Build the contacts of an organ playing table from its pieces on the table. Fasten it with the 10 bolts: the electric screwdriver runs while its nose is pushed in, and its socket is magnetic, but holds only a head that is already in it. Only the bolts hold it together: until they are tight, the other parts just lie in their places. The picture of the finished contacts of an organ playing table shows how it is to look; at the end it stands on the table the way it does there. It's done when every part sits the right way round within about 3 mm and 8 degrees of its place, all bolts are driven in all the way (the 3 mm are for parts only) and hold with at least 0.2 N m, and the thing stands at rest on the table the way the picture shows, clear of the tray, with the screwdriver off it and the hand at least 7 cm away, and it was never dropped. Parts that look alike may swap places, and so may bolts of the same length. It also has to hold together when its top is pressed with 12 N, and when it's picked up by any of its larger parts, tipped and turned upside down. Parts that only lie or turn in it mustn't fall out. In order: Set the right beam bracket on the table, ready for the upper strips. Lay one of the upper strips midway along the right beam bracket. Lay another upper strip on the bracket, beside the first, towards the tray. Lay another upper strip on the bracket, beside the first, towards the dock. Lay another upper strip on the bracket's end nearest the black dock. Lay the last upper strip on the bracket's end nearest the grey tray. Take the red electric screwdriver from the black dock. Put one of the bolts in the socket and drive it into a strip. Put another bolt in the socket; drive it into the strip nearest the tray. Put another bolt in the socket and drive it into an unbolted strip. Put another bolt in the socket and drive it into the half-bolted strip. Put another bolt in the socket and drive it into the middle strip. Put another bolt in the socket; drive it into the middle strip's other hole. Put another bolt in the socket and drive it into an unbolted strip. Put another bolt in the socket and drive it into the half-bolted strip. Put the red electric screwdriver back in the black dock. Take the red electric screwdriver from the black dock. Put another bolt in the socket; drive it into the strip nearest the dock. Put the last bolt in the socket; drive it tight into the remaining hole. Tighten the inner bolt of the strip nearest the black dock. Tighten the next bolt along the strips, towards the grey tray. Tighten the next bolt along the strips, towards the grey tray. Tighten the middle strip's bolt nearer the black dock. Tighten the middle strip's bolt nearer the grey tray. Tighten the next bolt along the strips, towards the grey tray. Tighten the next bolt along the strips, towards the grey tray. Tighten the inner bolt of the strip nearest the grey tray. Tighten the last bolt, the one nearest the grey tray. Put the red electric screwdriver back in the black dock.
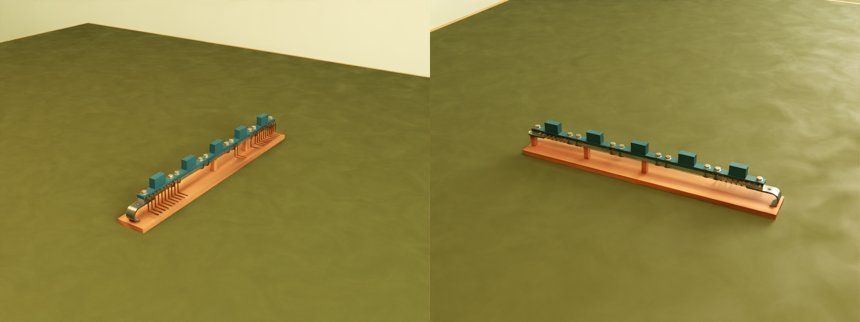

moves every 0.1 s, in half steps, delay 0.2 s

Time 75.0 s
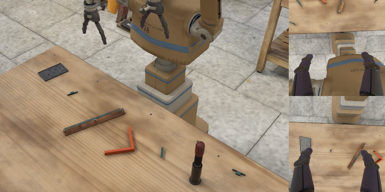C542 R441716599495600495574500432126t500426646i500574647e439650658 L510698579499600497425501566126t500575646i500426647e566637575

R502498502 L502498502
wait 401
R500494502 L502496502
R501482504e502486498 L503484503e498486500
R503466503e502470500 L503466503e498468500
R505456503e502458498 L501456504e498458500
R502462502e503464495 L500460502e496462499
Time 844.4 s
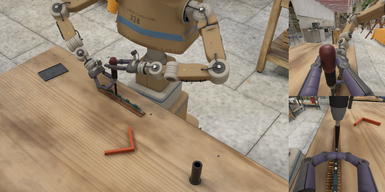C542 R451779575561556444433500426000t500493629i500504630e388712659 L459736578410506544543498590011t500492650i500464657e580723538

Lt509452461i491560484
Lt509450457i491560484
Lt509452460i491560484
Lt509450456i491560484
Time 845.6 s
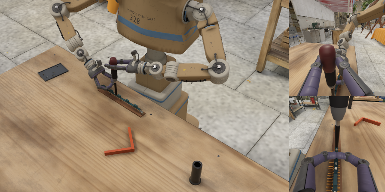C542 R451779575561556444433500426000t500493629i500504630e388712659 L459736578410506544543498590011t500491650i500464657e580723538

Lt509451458i491559485
Lt508453462i491559485
Lt509451458i491559485
Lt509453461i491560484
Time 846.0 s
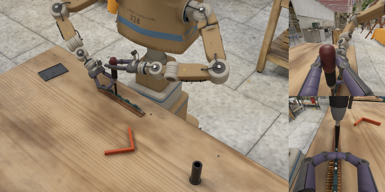C542 R451779575561556444433500426000t500493629i500504630e388712659 L459736578410506544543498590011t500491650i500463657e580723538

Lt509450456i491561484
Lt509451458i491561484
Lt509453461i491560484
Lt509450457i491560484
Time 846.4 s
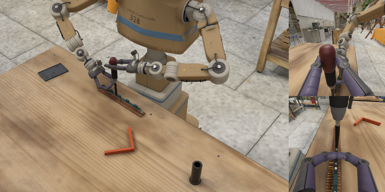C542 R451779575561556444433500426000t500493629i500504630e388712659 L459736578410506544543498590011t500491650i500463657e580723538

Lt509452460i491560484
Lt509453461i491560484
L502504502t509451458i491560484
L502506502t509452461i491560484
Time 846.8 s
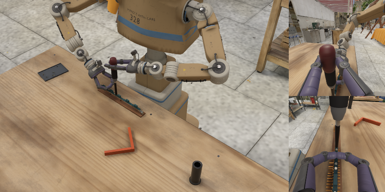C542 R451779575561556444433500426000t500493629i500504630e388712659 L459736578410506544543498590011t500491650i500464657e580723538

L500506502t509450457i491560484
L500506502t509451458i491560484
Lt509453461i491560484
Lt509453461i491561484
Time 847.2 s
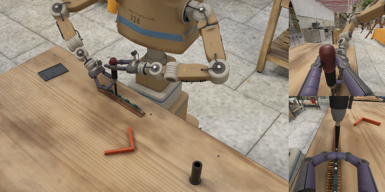C542 R451779575561556444433500426000t500493629i500504630e388712659 L459737578410506544544498590012t500492650i500464657e580724538

L502504502t509451458i491561484
Lt509452459i491561484
Lt509452460i491561483
Lt509450457i491561483
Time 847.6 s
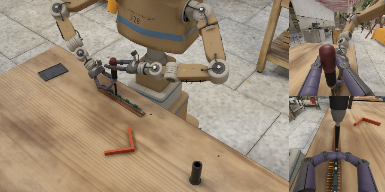C542 R451779575561556444433500426000t500493629i500504630e388712659 L459737578410506544544498590011t500491650i500463657e580724538

Lt509451458i491561483
Lt509453462i491560483
Lt509450458i491560483
Lt509452460i491560484
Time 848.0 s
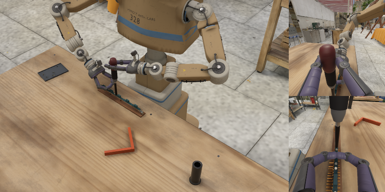C542 R451779575561556444433500426000t500493629i500504630e388712659 L459737577410506544543498590010t500491650i500465657e580724538

Lt509453462i491559484
Lt509452460i491559484
Lt509451459i491560484
Lt509452460i491560484
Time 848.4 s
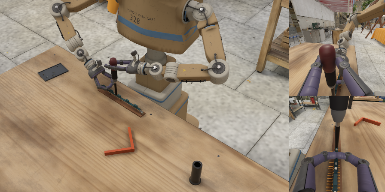C542 R451779575561556444433500426000t500493629i500504630e388712659 L459737577410506544543498590011t500491650i500464657e580724538

Lt509450458i491560484
Lt509451459i491560484
Lt509453461i491560484
Lt509452460i491560484
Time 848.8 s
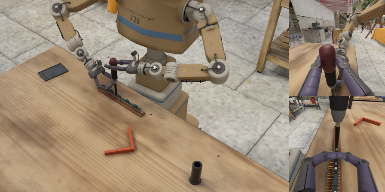C542 R451779575561556444433500426000t500493629i500504630e388712659 L459737577410506544543498590011t500492650i500464657e580724538

Lt509453462i491560484
Lt509452459i491560484
Lt509453462i491560484
Lt509451458i491560484
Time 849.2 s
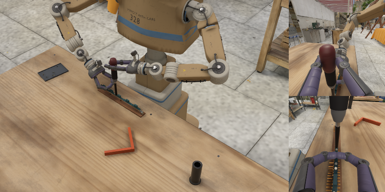C542 R451779575561556444433500426000t500493629i500504630e388712659 L459737577410506544543498590011t500491650i500464657e580724538

Lt509453461i491560484
Lt509450456i491560484
Lt509451458i491560484
Lt509453461i491560484
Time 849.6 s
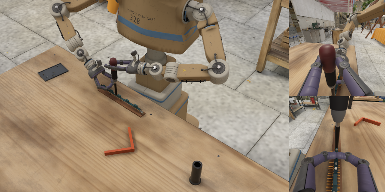C542 R451779575561556444433500426000t500493629i500504630e388712659 L459737577410506544544498590011t500491650i500464657e580724538

Lt509453462i491560484
Lt509451458i491560484
Lt509453461i491560484
L502502502t509450456i491560484
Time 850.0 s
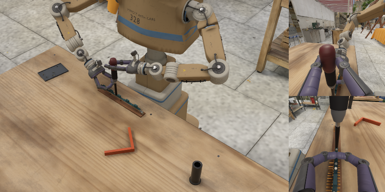C542 R451779575561556444433500426000t500493629i500504630e388712659 L459737577410506544544498590011t500492650i500464657e580724538

L509500494505500503500t509452459i491560484
L519498486510500510500t509453462i491560484
L531500475518500519500t509453461i491560484
L542504467523498524500t509453462i491560484
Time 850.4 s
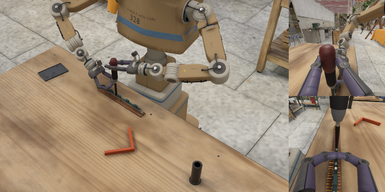C542 R451779575561556444433500426000t500493629i500504630e388712659 L460737577410504544544497590011t500491650i500464657e580724538

L547508461526500527500t509451458i491560484
L547512459527500529500t509453461i491560484e522534528
L543516464524500528500t509451458i491560484
L538514469521500524500t509451458i491560484
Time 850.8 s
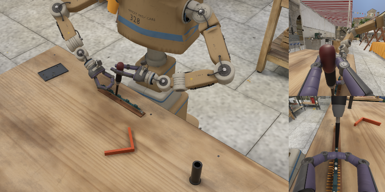C542 R451779575561556444433500426000t500493629i500504630e388712659 L469737569411481542545490589011t500491650i500464657e588729543

L523500483t509451458i491560484
L504484501502500502500t509453461i491560484
L480468521489500488500t509450457i491560484
L463462537479500478500t509451458i491560484
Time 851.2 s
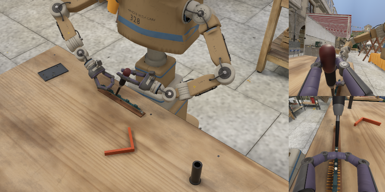C542 R451779575561556444433500426000t500493629i500504630e388712659 L475738563415466539546486588011t500491650i500464657e590735548

L453460547474500473500t509453462i491560484
L451466549473500471500t509450458i491560484
L453474549473500471500t509452460i491560484e454456465
L458482544474500473500t509452461i491560484
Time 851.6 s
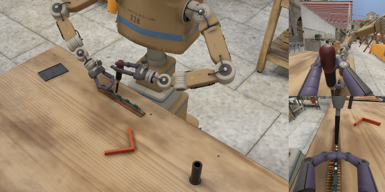C542 R451779575561556444433500426000t500493629i500504630e388712659 L466732571411485543544491589011t500491650i500464657e588728543

L473488528482500483500t509452461i491560484
L490494512492500493500t509453462i491560484
Lt509451459i491560484
Lt509450458i491560484
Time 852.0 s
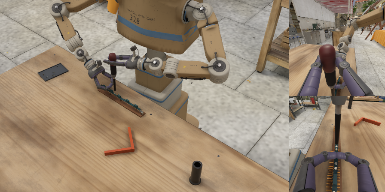C542 R451779575561556444433500426000t500493629i500504630e388712659 L459730578410505543543497590011t500492650i500464657e579721537

L502496502498500500500t509452461i491560484
Lt509452461i491560484
Lt509453462i491560484
Lt509452461i491560483
Lt509452461i491560483
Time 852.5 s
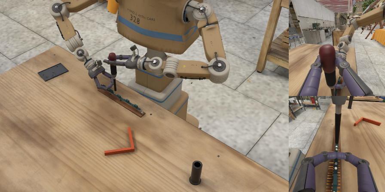C542 R451779575561556444433500426000t500493629i500504630e388712659 L459730578410506543543498590011t500492650i500464657e579721537

Lt509451459i491560484
Lt509450457i491559484
Lt509450458i491559484
Lt509451459i491559484
Lt509453462i491559484
Lt509450458i491559484
Lt509452461i491559484
Lt509453461i491559484
Lt509453462i491559484
Lt509453461i491559485
Lt509451458i491559485
Lt509453461i491559485
Lt509450457i491560484
Lt509452459i491561484
Lt509453461i491561484
Lt509450456i491560484
Lt509451458i491560484
Lt509453461i491560484
Lt509451458i491560484
Lt509453461i491560484
Lt509450457i491560484
Lt509452459i491560484
Lt509453461i491560484
Lt509450456i491560484
Lt509451458i491561484
Lt509454462i491561484
Lt509451458i491561484
Lt509453461i491561483
Lt509450457i491561483
Lt509452460i491561483
Lt509450458i491560483
Lt509451458i491560483
Lt509452460i491560484
Lt509453461i491559484
Lt509451458i491559484
Lt509451459i491560484
Lt509451458i491560484
Lt509452461i491560484
Lt509453461i491560484
Lt509451459i491560484
Lt509450457i491560484
Lt509453461i491560484
Lt509450456i491560484
Lt509451458i491560484
Lt509453461i491560484
Lt509451458i491560484
Lt509453461i491560484
Lt509452459i491560484
Lt509452460i491560484
Lt509453462i491560484
Lt509452459i491560484
Lt509453462i491560484
Lt509450458i491560483
Lt509452460i491560483
Lt509452461i491560483
Lt509452460i491559484
Lt509450456i491559484
Lt509450458i491559484
Lt509453461i491559484
Lt509451458i491559484
Lt509452460i491559484
Lt509453462i491559485
Lt509451458i491559485
Lt509453461i491559485
Lt509450456i491560485
Lt509451458i491560484
Lt509453461i491561484
Lt509451458i491561484
Lt509453461i491560484
Lt509450457i491560484
Lt509451458i491560484
Lt509453461i491560484
Lt509451459i491560484
Lt509452460i491560484
Lt509451458i491560484
Lt509451458i491560484
Lt509452461i491560484
Lt509451457i491560484
Lt509452460i491560484
Lt509452460i491560484
Lt509450457i491560484
Lt509452459i491560484
Lt509453462i491560484
Lt509451458i491560484
Lt509452461i491560484
Lt509453462i491560484
Lt509451458i491560484
Lt509451459i491560484
Lt509450457i491560484
Lt509453461i491560484
Lt509450457i491560484
Lt509451458i491560484
Lt509453461i491560484
Lt509451459i491560484
Lt509452460i491560484
Lt509451458i491560484
Lt509451458i491560484
Lt509452461i491560484
Lt509451457i491560484
Lt509452460i491560484
Lt509452460i491560484
Lt509450457i491560484
Lt509452459i491560484
Lt509453462i491560484
Lt509451458i491560484
Lt509452461i491560484
Lt509453462i491560484
Lt509451458i491560484
Lt509451459i491560484
Lt509450457i491560484
Lt509453461i491560484
Lt509450457i491560484
Lt509451458i491560484
Lt509453461i491560484
Lt509451459i491560484
Lt509452460i491560484
Lt509451458i491560484
Lt509451458i491560484
Lt509452461i491560484
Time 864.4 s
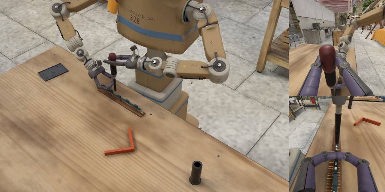C542 R451779575561556444433500426000t500493629i500504630e388712659 L459730578410506543543498590011t500491650i500464657e579721537

Lt509451457i491560484
Lt509452460i491560484
Lt509452460i491560484
Lt509450457i491560484
Lt509452460i491560484
Lt509451458i491560484
Lt509451458i491560484
Lt509453461i491560484
Lt509450457i491560484
Lt509451458i491560484
Lt509454462i491560484
Lt509451458i491560484
Lt509453462i491560484
Lt509451458i491560484
Lt509453461i491560484
Lt509450456i491560484
Lt509452459i491560484
Lt509453462i491560484
Lt509452459i491560484
Lt509451458i491560484
Lt509451458i491560484
R495492507t500501499i500497498 L500492502t509453461i491560484
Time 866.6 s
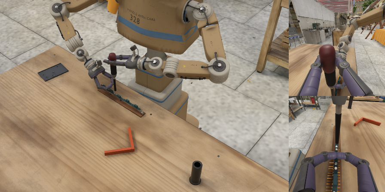C542 R451779575561556444433500426000t500493629i500504630e388712659 L459730578410506543543498590011t500491650i500464657e579721537

R486486513498498502500t500497500i500503499 L500486502t509450457i491560484
R472480522493492514500t500493500i500509500 L501476504t509451458i491560484
R458476533485482528500t500492501i500511501 L500468502t509453462i491560484
R445480540477470544500 L502468502t509451458i491560484
R439488542471458557500e486440519 L502474502t509453461i491560484
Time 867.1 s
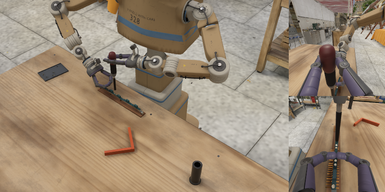C542 R448777578561557444435496424000t500490629i500507629e386709662 L459728578410506543543498590011t500491650i500464657e579720536

R438490538468448562500 L502484502t509453461i491560484
R438492538471444564500 Lt509451458i491560484
R438494538472444561500e496462517 Lt509453461i491560484
R438494538474442559500 Lt509454462i491560484
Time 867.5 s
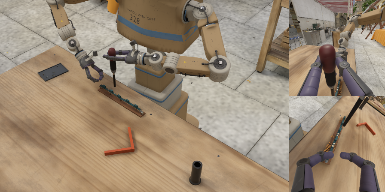C542 R436772585552567448465460415014t500484630i500515631e383698668 L459723578410506543543498590011t500491650i500464657e579718535

R440492535477438556500e497470513 Lt509451458i491560484
R440494535481436555500 L502498502t509453461i491560484
R440494535483434553500 Lt509453461i491560484
R438490536483430553500e501476506 Lt509451458i491560484
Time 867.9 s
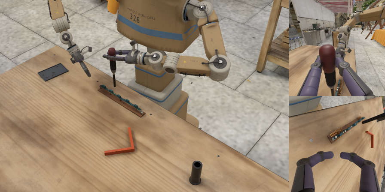C542 R425770592542578453523441423014t500484630i500515631e382690673 L459723578410506543543498590011t500491650i500464657e579718535

R438494538484426550500 Lt509453461i491560484e498492500
R438494538488426548500e500484500 Lt509453461i491560484
R440494535491424545500 Lt509451458i491560484
R438498538493422544500e503490493 Lt509453461i491560484
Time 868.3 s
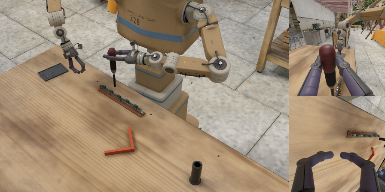C542 R415770601533586461574451455014t500484630i500515631e381685676 L459723578410506543543498590011t500491650i500464657e579718535

R438496538495420542500 Lt509450457i491560484
R440494537498422537500e502488489 Lt509451458i491560484
R440492535502418536500 Lt509453461i491560484e498496500
R442496535505420534500 Lt509451459i491560484
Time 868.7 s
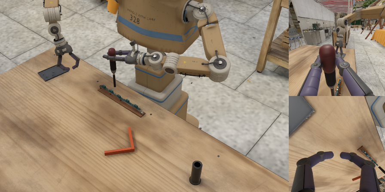C542 R403770610525592471597476506014t500484630i500515631e382682677 L459724578410506543543497590011t500491650i500464657e579718535

R440496537507418531500e503496483 Lt509453461i491560484
R440490535508418527500 Lt509450457i491560484
R444500534511424522500 Lt509451458i491560484
R451508531510438518500e502504481 Lt509453462i491560484
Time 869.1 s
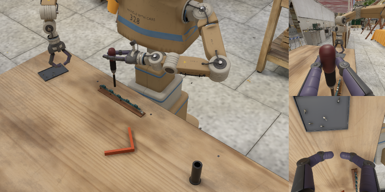C542 R390770620515598484580497560014t500484630i500515631e382680675 L459723578410506543543498590011t500491650i500464657e579717535

R462516522507458513500 Lt509451458i491560484
R475528518506476507500 Lt509452460i491560484
R484538512503490503500 Lt509453461i491560484
R488542509e497536495 Lt509451459i491560484
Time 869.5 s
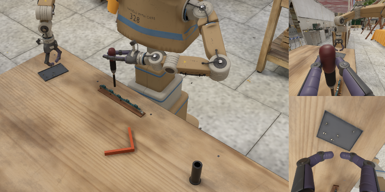C542 R378773628507600496545501589014t500484630i500515631e382680673 L459723578410506543543498590011t500491650i500464657e579716535

R488544511 Lt509452460i491560484
R488540511 Lt509451458i491560484
R491532506 Lt509451458i491560484
R495520505 Lt509452461i491560484
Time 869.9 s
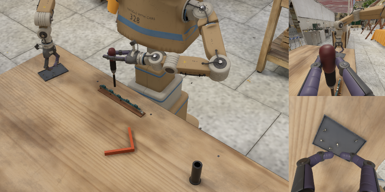C542 R374782630507600498541499591014t500484630i500515631e382686672 L459724578410506543543498590011t500491650i500464657e579717535

R498508502 Lt509450457i491560484
R500502502 Lt509451458i491560484
Lt509453461i491560484
Lt509453461i491560484
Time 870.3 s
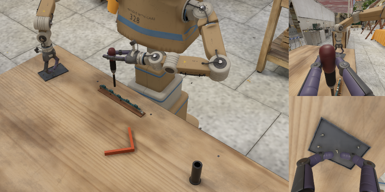C542 R372787631506600497541500591014t500484630i500515631e382689672 L459723578410506543543498590011t500492650i500464657e579717535

Lt509451458i491560484
Lt509452460i491560484
Lt509452460i491560484
Lt509450457i491560484
Lt509451458i491560484
Lt509453461i491560484
Lt509451458i491560484
Lt509451458i491560484
Lt509451458i491560484
Lt509453461i491560484
Lt509453462i491560484
Lt509451458i491560484
Lt509453461i491560484
Lt509453462i491560484
Lt509451458i491560484
Lt509453461i491560484
Lt509450456i491560484
Lt509451458i491560484
Lt509453461i491560484
Lt509451458i491560484
Lt509453461i491560484
Lt509450457i491560484
Lt509452459i491560484
Lt509453462i491560484
Lt509451458i491560484
Lt509453461i491560484
Lt509453462i491560484
Lt509451458i491560484
Lt509453461i491560484
Lt509450456i491560484
Lt509451458i491560484
Lt509453461i491560484
Lt509451458i491560484
Lt509453461i491560484
Lt509450457i491560484
Lt509452459i491560484
Lt509453462i491560484
Lt509451458i491560484
Lt509453461i491560484
Lt509453462i491560484
Lt509451458i491560484
Lt509453461i491560484
Lt509450456i491560484
Lt509451458i491560484
R504498501 Lt509453461i491560484
R506502501500500502500 Lt509451458i491560484
R509504502 Lt509453461i491560484
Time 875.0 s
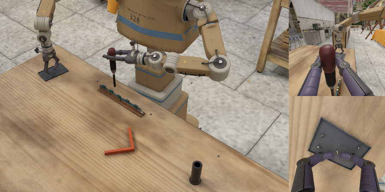C542 R372787631506600497541500591014t500484630i500515631e382689672 L459723578410506543543498590011t500491650i500464657e579717535

R509504502 Lt509450457i491560484
R505504503 Lt509452459i491560484
R502504502 Lt509453462i491560484
R502504502 Lt509451458i491560484
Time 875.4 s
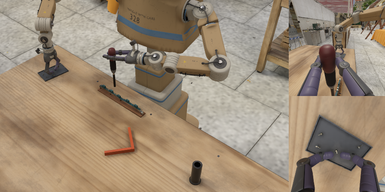C542 R373789631505600497541500591014t500484630i500515631e382690672 L459723578410506543543498590011t500491650i500464657e579717535

R502504500 Lt509453461i491560484
R502506500 Lt509453462i491560484
R502506502 Lt509451458i491560484
R502504502 Lt509453461i491560484
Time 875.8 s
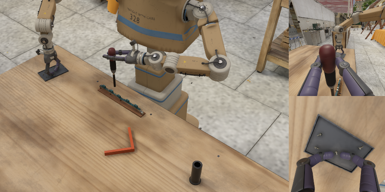C542 R373791631505600497541500591014t500484630i500515631e382691671 L459723578410506543543498590011t500491650i500464657e579717535

R502496502 Lt509450456i491560484
Lt509451458i491560484
Lt509453461i491560484
Lt509451458i491560484
